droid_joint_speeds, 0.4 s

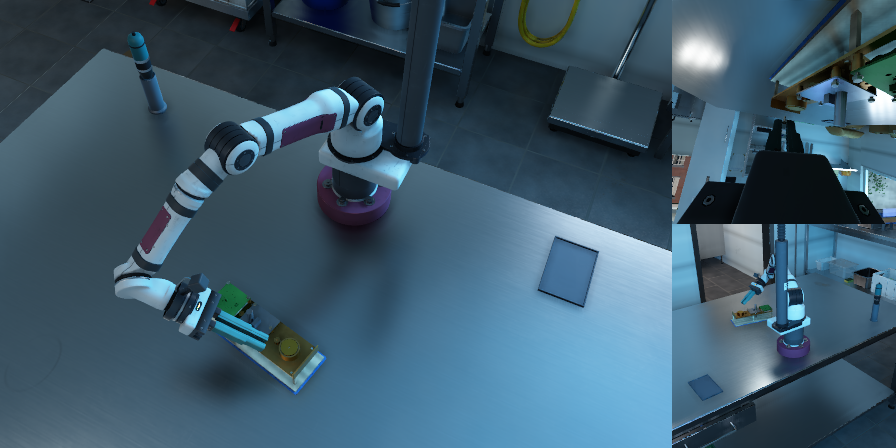R joints 21 67 63 11 113 -1, 448 20 105, -16 86 -48, -97 -21 -6, 6. Camera 804 348 1128, -52 -25 -82, -44 90 0

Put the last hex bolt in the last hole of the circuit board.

[0.52, 0.12, -0.03, -0.01, 0.30, -0.14, 1.00]
